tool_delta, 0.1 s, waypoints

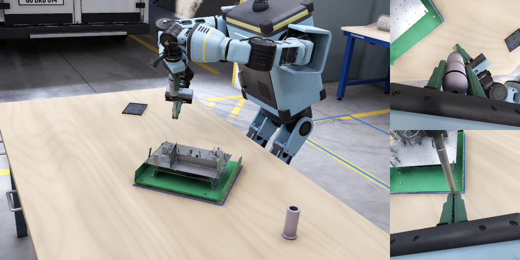R -39 656 1689, -10 67 -73, -99 -3 12, 2. L -49 500 1616, 5 93 37, -44 -31 84, 36. Base. Camera 1546, 2 39 92, 100 -6 0

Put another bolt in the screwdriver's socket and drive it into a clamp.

R500500500500500501498 L499501503500500500464 B500499500
